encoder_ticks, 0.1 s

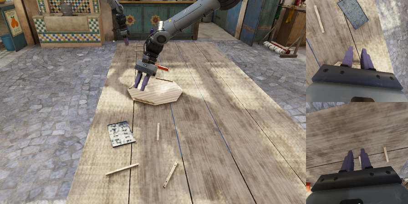R joints -24 89 -96 105 20 -11 -46, -162 -499 72, -17 8 -98, -75 -65 8, 24. L joints 72 46 -116 109 -30 -45 -34, 470 198 134, 50 -5 -87, 19 -97 16, 26. Torso joints 546. Base. Camera 1108 771 595, -67 -51 -54, -61 79 1
1780,3060,958,3245,2273,1925,1522,24,2864,2574,732,3287,1707,1532,1660,26,546,0,0,2048

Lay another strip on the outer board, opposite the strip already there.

1721,2974,913,3212,2431,1867,1394,24,2864,2574,732,3287,1707,1532,1660,26,546,0,0,2048
